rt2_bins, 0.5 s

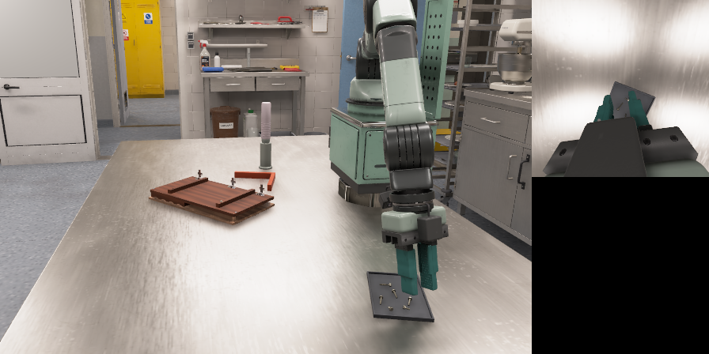R 154 579 55, -6 25 -97, 97 26 0, 30. Camera 513 1210 443, -16 -94 -29, -99 16 0

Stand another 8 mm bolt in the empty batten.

0 123 129 129 111 124 197 174
